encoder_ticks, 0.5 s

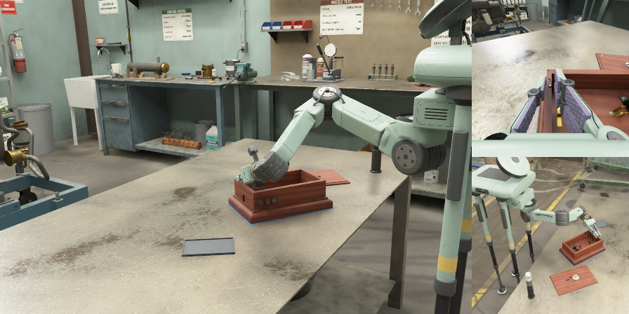R joints 24 109 -106 121 -132 109 128, 759 104 878, 76 -50 -41, -54 -84 1, 14. Torso joints 588. Base. Camera -55 1309 1359, 55 -79 -27, -82 -57 -3
2319,3292,841,3428,543,3292,3501,14,588,0,0,2048

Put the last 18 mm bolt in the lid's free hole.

2309,3306,825,3426,553,3284,3519,14,587,0,0,2048
